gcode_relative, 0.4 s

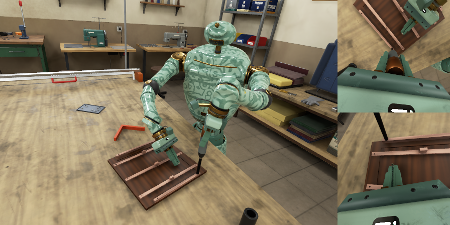R 675 36 22, 14 70 -70, 98 -19 0, 2. L 688 137 181, 6 -20 -98, -97 -24 -1, 30. Base. Camera 1309 275 598, -81 -38 -45, -46 89 8

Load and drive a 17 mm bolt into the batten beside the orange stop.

T1 G91 G1 X0.0 Y0.0 Z0.0 A0.0 B0.0 C0.0 S0.0
T2 G91 G1 X0.3 Y-0.6 Z17.7 A0.0 B0.0 C0.0 S0.3
